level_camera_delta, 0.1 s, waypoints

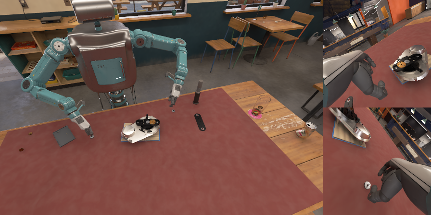R -457 799 563, 1 100 -1, 73 -1 -68, 20, tips 17 22 107, 17 72 107, 6 43 74. L 57 685 712, -33 93 -18, -4 18 98, 33, tips 16 -14 109, 15 -80 110, 6 -43 74. Base. Camera 850, 0 71 70, 100 -1 0

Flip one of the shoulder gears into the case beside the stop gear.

R500502500500500500499t500500500i500501500m500500500 L500500500501500500501t500500500i500499500m500500500 B500501500
